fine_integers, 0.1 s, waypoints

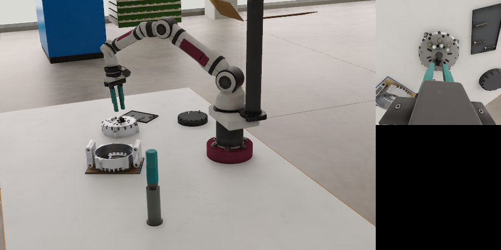R 317 -377 870, -7 6 -100, -93 -37 5, 21. Camera 748 1583 1561, -32 -87 -36, -93 36 -2
31723,-37726,87033,-25919,17528,1511,2116

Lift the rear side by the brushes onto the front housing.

31494,-37500,86774,-24629,18491,1303,2116
